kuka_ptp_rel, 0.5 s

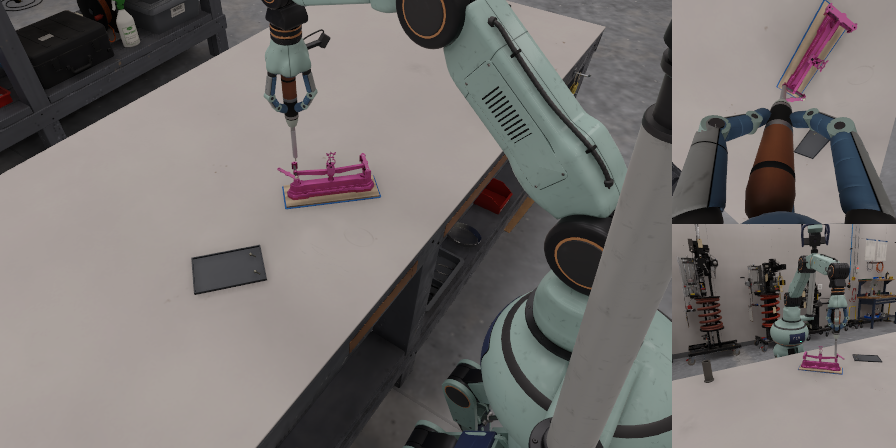R joints 9 38 61 1 70 -146, 612 -94 240, 3 -1 -100, -73 68 -3, 22, tips 0 -25 145, 14 7 143, -14 6 144. Torso joints 253. Base. Camera -19 567 836, 42 -54 -73, -79 -61 -1

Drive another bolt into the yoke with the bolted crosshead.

PTP_REL {A1 -0.09, A2 0.44, A3 0.15, A4 -0.02, A5 -0.59, A6 0.08}
GRIP(7.3)
